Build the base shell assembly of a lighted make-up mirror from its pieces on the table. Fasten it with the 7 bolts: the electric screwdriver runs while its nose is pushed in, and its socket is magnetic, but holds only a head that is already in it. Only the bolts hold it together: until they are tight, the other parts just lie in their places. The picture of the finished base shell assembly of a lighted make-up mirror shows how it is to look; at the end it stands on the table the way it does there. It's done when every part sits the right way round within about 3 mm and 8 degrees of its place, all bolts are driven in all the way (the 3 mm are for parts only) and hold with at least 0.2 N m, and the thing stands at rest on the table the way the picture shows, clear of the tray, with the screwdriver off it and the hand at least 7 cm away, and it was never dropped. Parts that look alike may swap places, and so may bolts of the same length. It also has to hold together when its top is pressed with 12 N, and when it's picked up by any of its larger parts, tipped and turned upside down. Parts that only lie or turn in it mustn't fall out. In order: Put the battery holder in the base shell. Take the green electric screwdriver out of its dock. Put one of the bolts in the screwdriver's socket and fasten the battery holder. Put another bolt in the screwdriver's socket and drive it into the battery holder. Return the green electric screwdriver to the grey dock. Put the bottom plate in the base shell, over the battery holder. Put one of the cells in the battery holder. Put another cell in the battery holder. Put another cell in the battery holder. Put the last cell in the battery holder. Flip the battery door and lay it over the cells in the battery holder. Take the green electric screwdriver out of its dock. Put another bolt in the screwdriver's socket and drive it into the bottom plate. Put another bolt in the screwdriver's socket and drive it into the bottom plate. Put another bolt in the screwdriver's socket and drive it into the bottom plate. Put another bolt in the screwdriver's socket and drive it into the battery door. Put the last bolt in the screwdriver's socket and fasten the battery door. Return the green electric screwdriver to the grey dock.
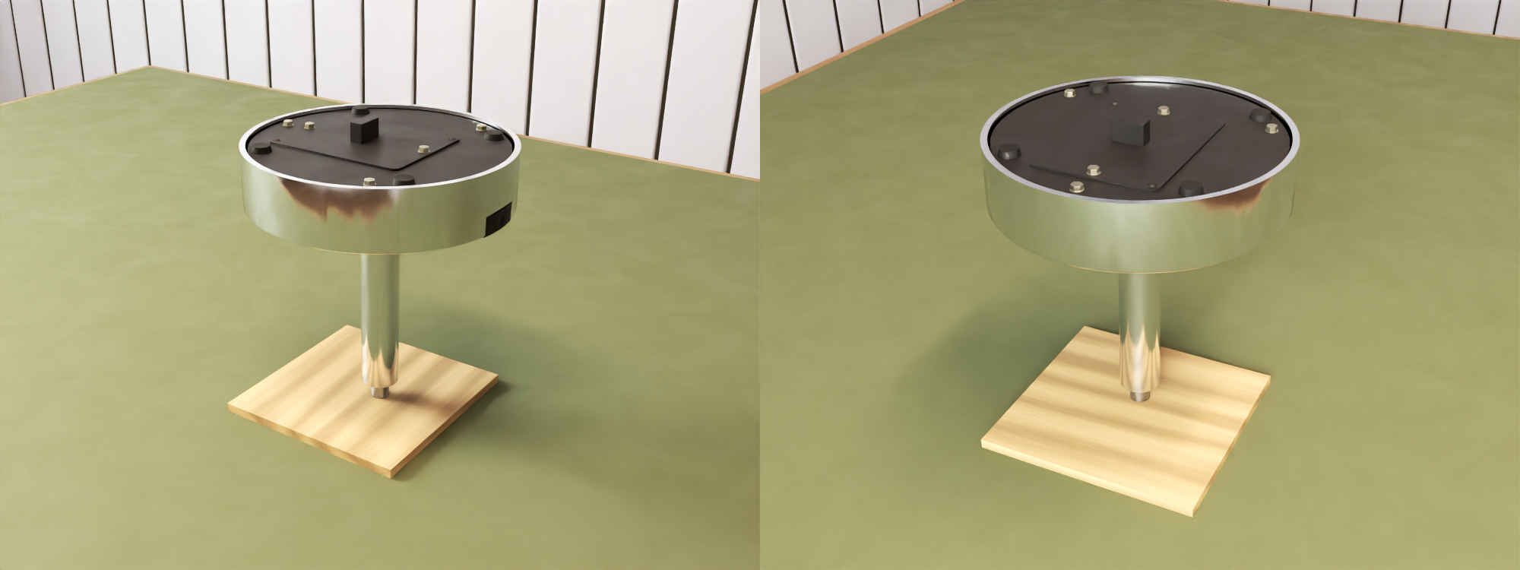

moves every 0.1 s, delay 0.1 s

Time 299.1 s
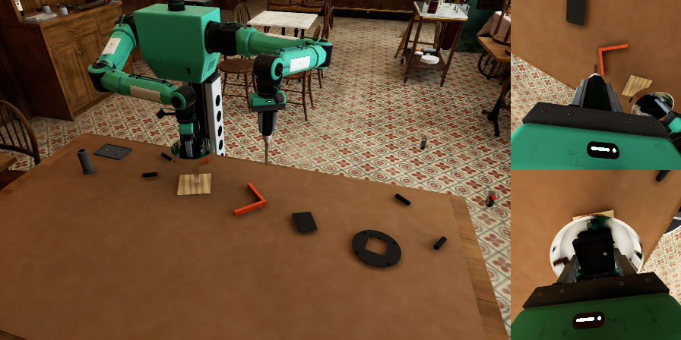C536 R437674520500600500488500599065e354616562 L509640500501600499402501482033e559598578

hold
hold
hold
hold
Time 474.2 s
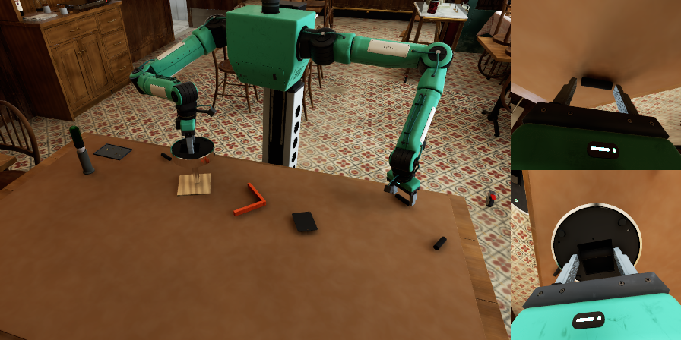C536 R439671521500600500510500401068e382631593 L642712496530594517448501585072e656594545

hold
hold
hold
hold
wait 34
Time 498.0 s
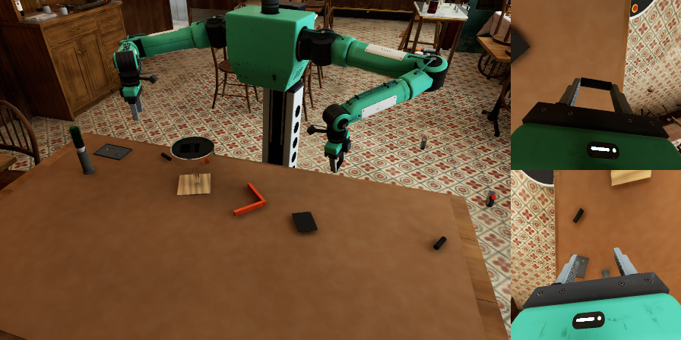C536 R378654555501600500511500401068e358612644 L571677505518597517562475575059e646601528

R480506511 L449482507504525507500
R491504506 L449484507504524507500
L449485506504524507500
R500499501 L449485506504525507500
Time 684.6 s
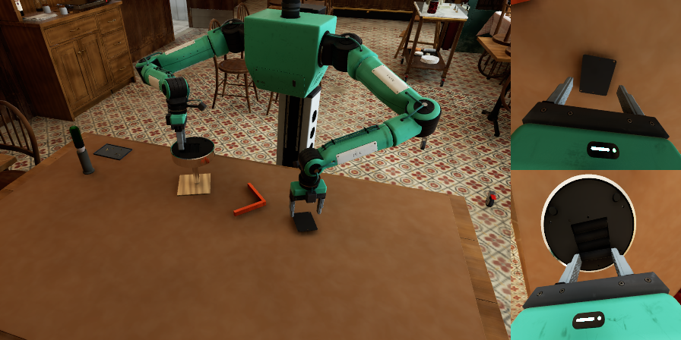C536 R430668520501599485510485402059e385626608 L544703465500600500599500516086e630620487

R501503500508500501500
R501503501507500501500
R500501501506500501500 L500499501
R500500501505500500500
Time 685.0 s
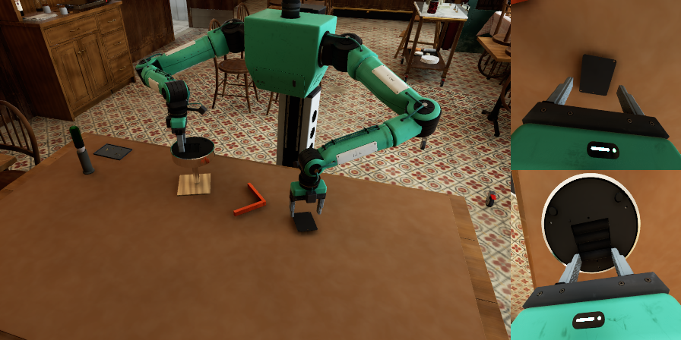C536 R431670520500600496510496401059e387626602 L544703465500600500599500516086e630620487

hold
hold
hold
hold
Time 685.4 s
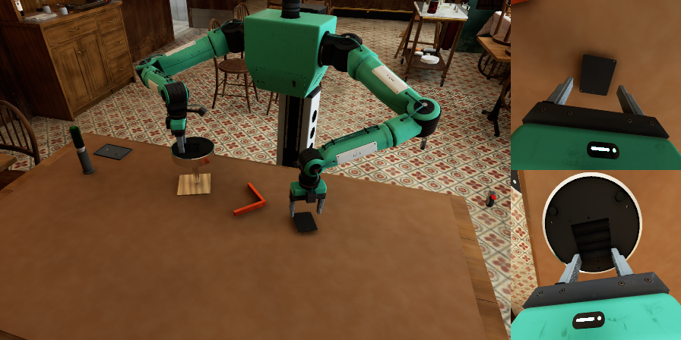C536 R431670520500600500510500401059e387626601 L544703465500600500599500516086e630620487

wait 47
R500501501500500501500
R500502501
R500502501
hold
hold
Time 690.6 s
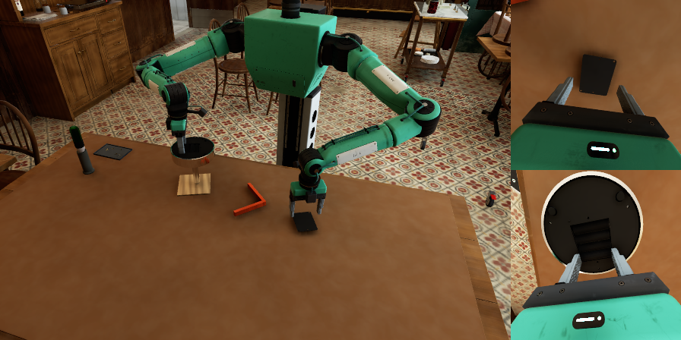C536 R431671520499600500510500401059e387626601 L544703465500600500599500516086e630620487

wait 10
R500499501500500500514
R500499501500500500509
hold
hold
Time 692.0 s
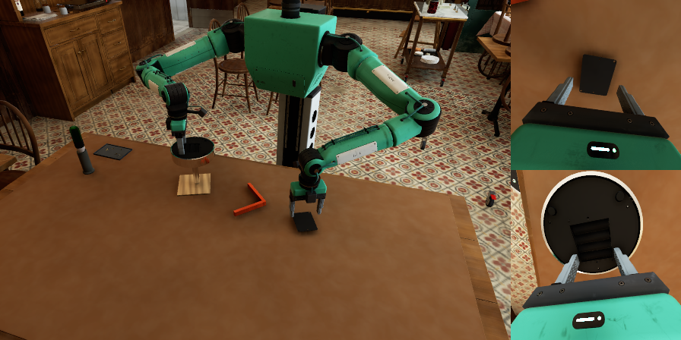C536 R430671520499600500510500401068e387626601 L544703465500600500599500516086e630620487

R500500501
hold
hold
hold
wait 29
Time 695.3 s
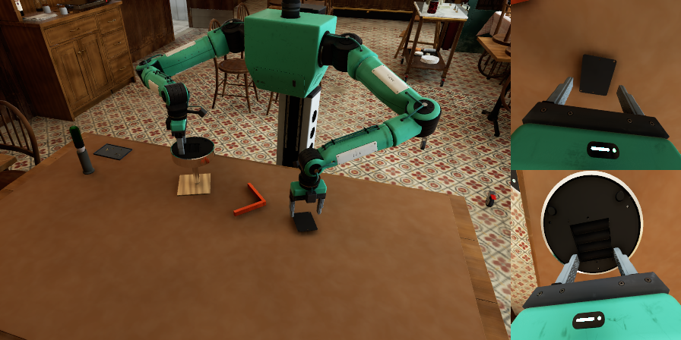C536 R430671520499600500510500401068e387626601 L544703465500600500599500516086e630620487

hold
hold
hold
hold
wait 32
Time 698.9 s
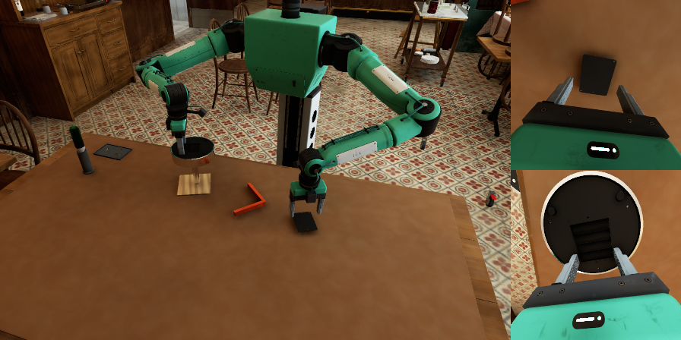C536 R430671520499600500510500401068e387626601 L544703465500600500599500516086e630620487

hold
hold
hold
hold
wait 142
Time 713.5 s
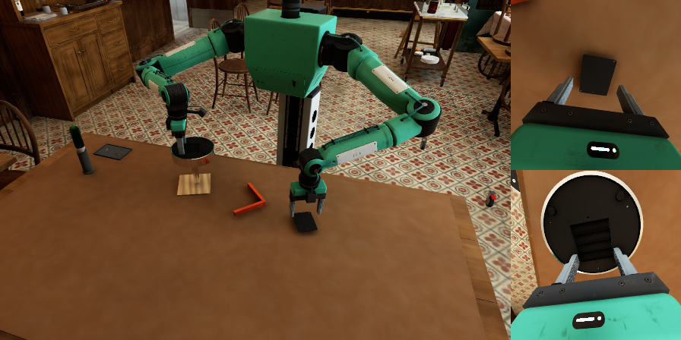C536 R430671520499600500510500401068e387626601 L544703465500600500599500516086e630620487

hold
hold
hold
hold
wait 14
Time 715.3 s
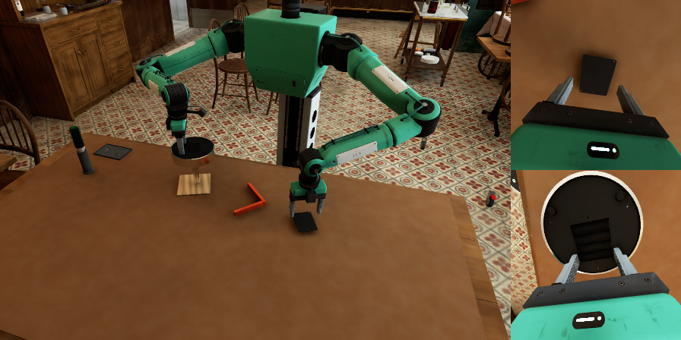C536 R430671520499600500510500401068e387626601 L544703465500600500599500516086e630620487

hold
hold
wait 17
L500503501
L500510501
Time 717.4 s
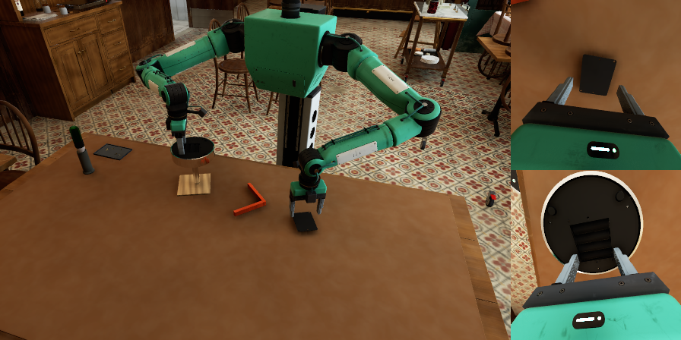C536 R430671520499600500510500401068e387626601 L544704465500600500599500516086e630620487

L501517501
L502522501
L501519501
L500513502
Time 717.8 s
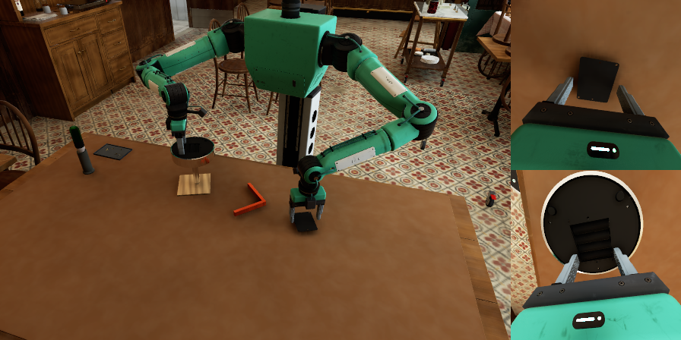C536 R430671520499600500510500401068e387626601 L544713465500600500599500516086e628624488

L500505501
L500501501
hold
L500499501500501500460
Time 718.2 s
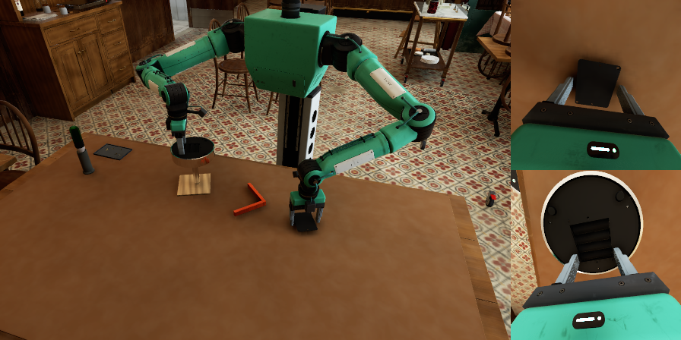C536 R430671520499600500510500401068e387626601 L544714465500600500599500516086e628624488

L500499501500501500460
L500499501500500500460
L500499501500500500490
L500499501500500500490
L500499501500500500490
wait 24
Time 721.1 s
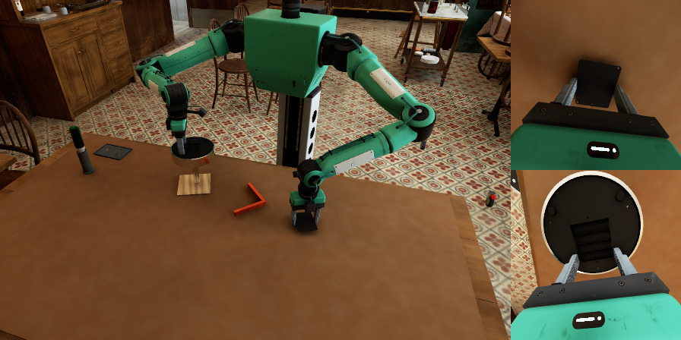C536 R430671520499600500510500401068e387626601 L544714465500600500599500515070e628625488

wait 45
R500499501 L500498501
R500494501 L500493501
R500488500499499500500 L498486501
R502482496497493496500 L491474502501500503500
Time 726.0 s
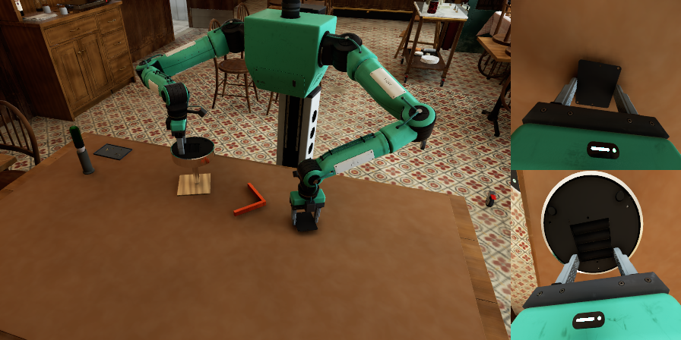C536 R430669519499600500510500401068e387625601 L544712465500600500599500515070e628624488

R505479490494486491460 L482465503504500508500
R507481486490480486460 L470461506507500514500
R507487486487477484462 L461461508510500519500
R507490486484475484500 L455461508512500521500e495499497
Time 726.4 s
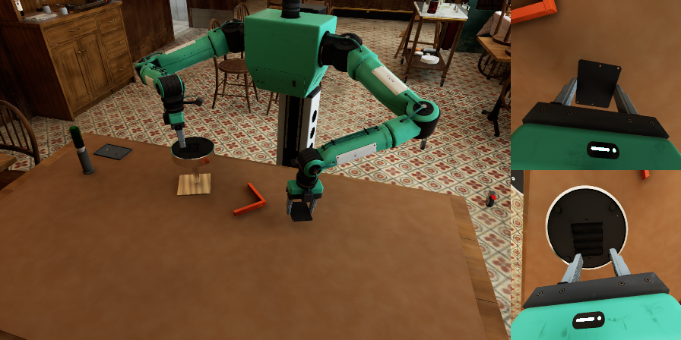C536 R433662515515598491532486406032e386625604 L535698467485599507598513515070e629621487

R508489486482475485500 L453462508513500522500
R507489485480476486500 L451463508513500523500
R507490485479477487500 L450464509512500523500
R507490485477478488500 L450465509512500523500e483513497
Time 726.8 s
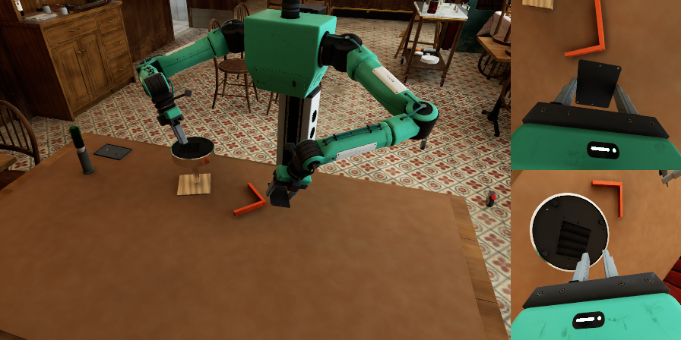C536 R436658508542588476556454431026e386630608 L514683470455586525589541520070e625623486

R508489485476479489500 L450466509512500523500
R507489485474481489500 L451466508512500523500
R507490485473482490500 L452467508512500523500
R507490486472484491500 L452466508513499523500e473526501
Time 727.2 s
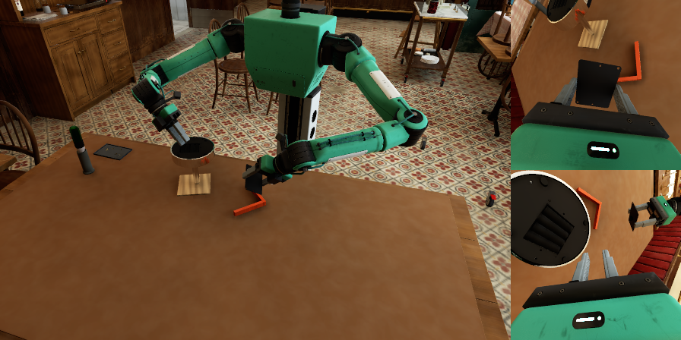C536 R438654501564568464561426471026e389638610 L493668473431561538572563529070e617632486

R507489486471485492500 L452465509513499523500
R507489486470487492500 L451464511512500523500
R507489486469489492500 L451465512512500523500e459531508
R508490487468491493500 L454468512511499521500
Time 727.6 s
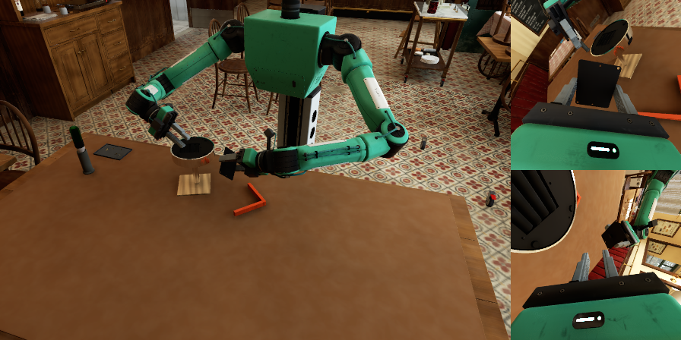C536 R441649495580541456553417517026e395649609 L472654477416527547548577542070e602644488

R508490487468492493500 L458472511510499519500
R508491487469494494500 L469481509507500513500
R508491488472497494500 L481489506503500507500
R509492490479499496500 L492494504
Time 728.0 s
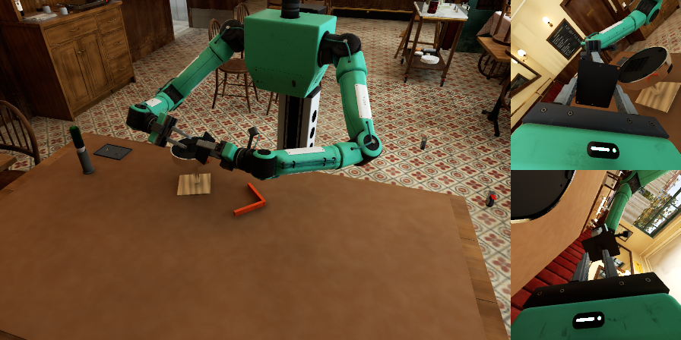C536 R444645488588508452540432562026e406661604 L455644480412501548529580552070e588652492

R510492491487499498500
R507494494494500499500 L502498501500500500500
hold
hold
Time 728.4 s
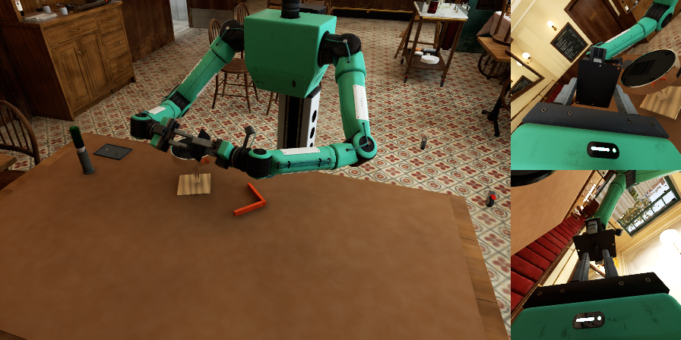C536 R447644485588500452538439570026e410664602 L455643481412500548529580553070e588653492

hold
hold
hold
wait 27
R506499498
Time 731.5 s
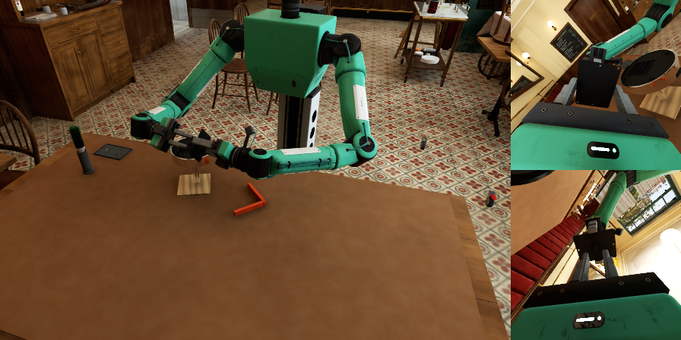C536 R447644485588500452538439570026e410664602 L455643481412500548529580553070e588653492

R511499495499500499500
R517498492
R520498491
R517497492
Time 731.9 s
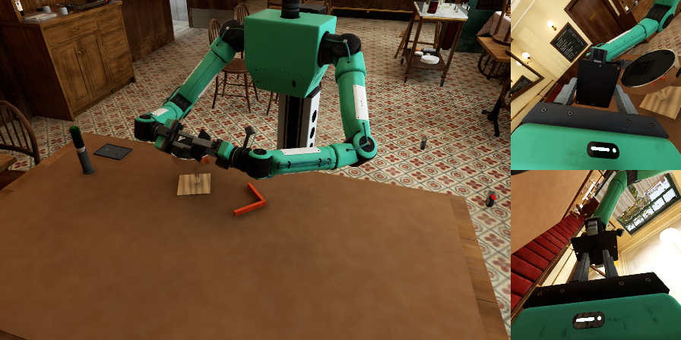C536 R453643482588499452538439570026e413665598 L455643481412500548529580553070e588653492

R510499495499500500500
hold
hold
R501499501500500500474
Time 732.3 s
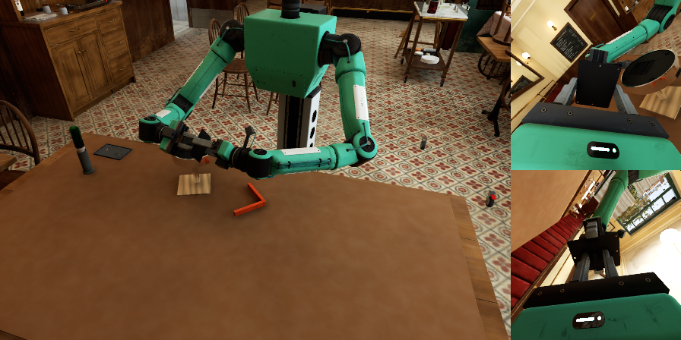C536 R455643480588498452538440571026e414665597 L455643481412500548529580553070e588653492

hold
hold
L500499501
hold
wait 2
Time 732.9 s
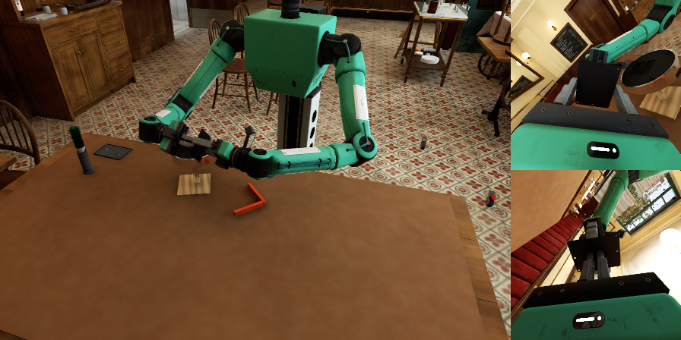C536 R455643480588499452538440570007e414665597 L455643481412500548529580553070e588653492

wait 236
L501499501500500500514
L501499501500500500512
hold
hold
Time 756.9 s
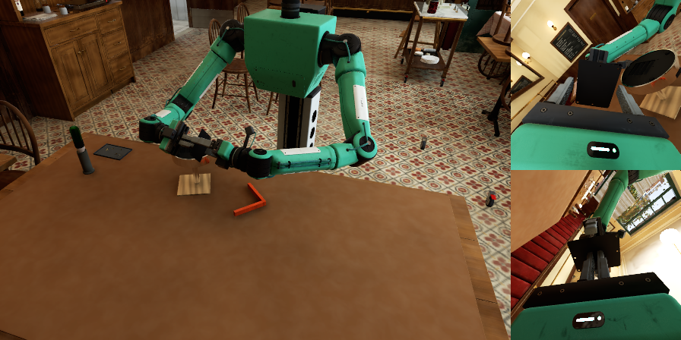C536 R455643480588499452537440571007e414665597 L455643481412500548529580553082e588653492

R498499503 L502499500
R494499505 L507499498e504498498
R488501510503500504500 L516500496499500498500
R482504516509500511500 L527501495496500493500
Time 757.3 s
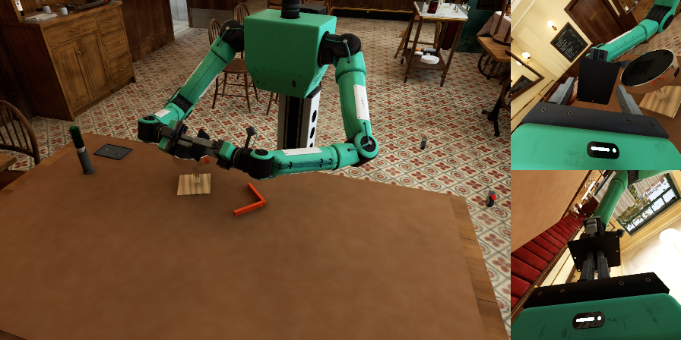C536 R453644482588501452539439570007e412664599 L458644480412501548530580552082e591652491

R479507520514501517500 L533503497492500485500
R480510522518501522500 L532505502487500478500e531453479
R482512524520502525500 L529506504485500473500
R484512526521503526500 L528507505484500471500
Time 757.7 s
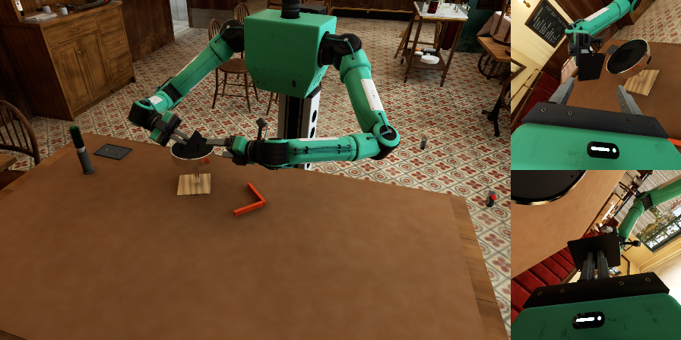C536 R444648491581539455559439553007e397650605 L471646479417534544553575540082e605634484

R487513527521503526500 L528508506484501471500
R489513527520504526500 L529506507484501471500e502450486
R492514528519504526500 L530506507485500471500
R494513529519505526500 L530506506484500471500
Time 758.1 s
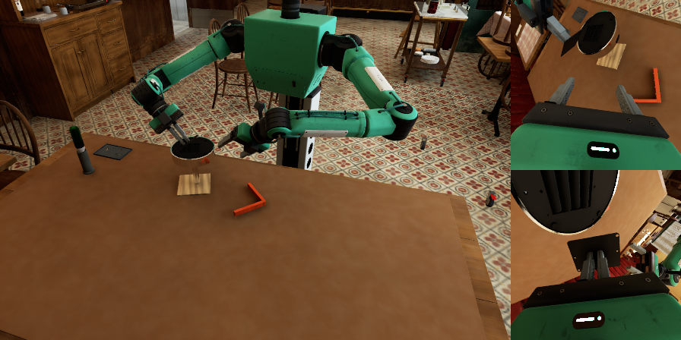C536 R439655504552581471585456530007e389636607 L484650482445578530583550523082e607614478

R496513528519505527500 L531506507484500471500e486462493
R499514526518506527500 L530506507484500471500
R500515525517506526500 L530507507485500472500
R499516525515505524500 L528509507487501474500
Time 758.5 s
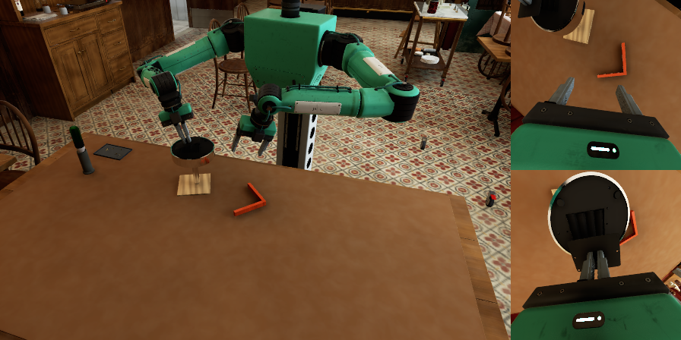C536 R438661513519598489597483515007e387627601 L496652484476597511596521517082e602599476

R499516521512504519500 L524508507489501478500
R500514514507502511500 L518507507492501486500
R502511508503501505500 L511505505496500492500
Le496497500
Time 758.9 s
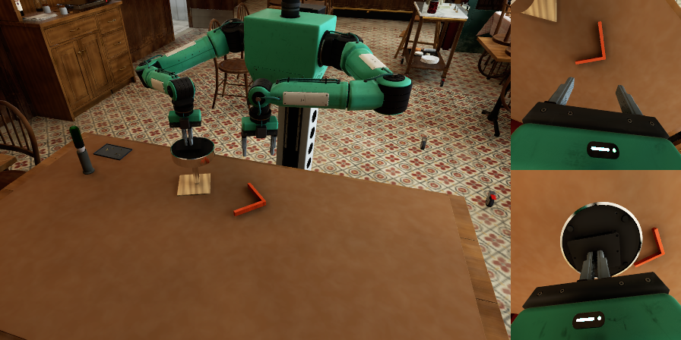C536 R437667520499600500599501510007e389626597 L503655486499600499599501515082e596595475

hold
hold
L500498501
hold
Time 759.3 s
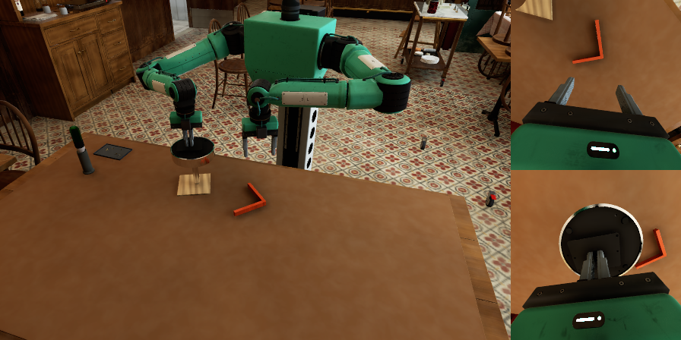C536 R437667520499600500599501510007e389627597 L504656486500600500599500515082e596594475

hold
hold
L501499501
R500499501
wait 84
R501500501
R500502501
R500504501500500499500
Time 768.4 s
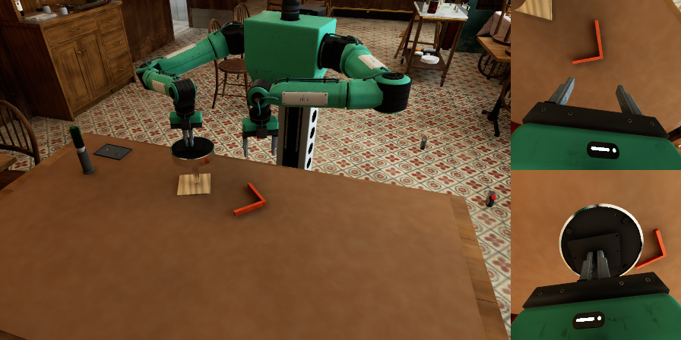C536 R437668520499600500599501510007e389628597 L504656486500600500599500515082e596594475

R500504501
R500504501
R501503501
R501502502
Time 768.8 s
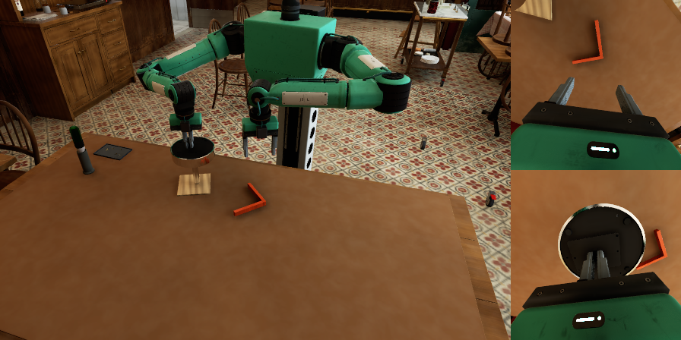C536 R437670520500600500599500510007e389629598 L504656486500600500599500515082e596594475

hold
hold
hold
hold
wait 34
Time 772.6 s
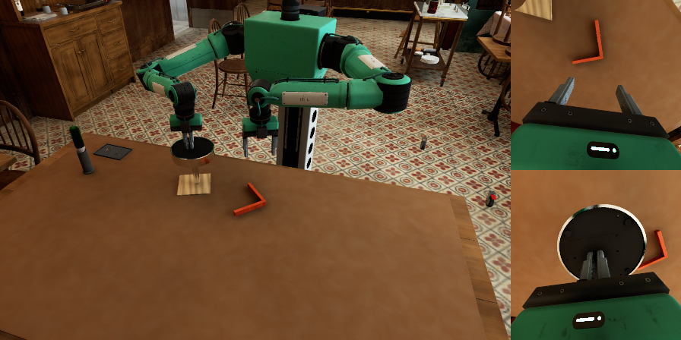C536 R437670520500600500599500510007e388629598 L504656486500600500599500515082e596594475

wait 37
R501500501500500500514
R501500501500500500511
hold
hold
hold
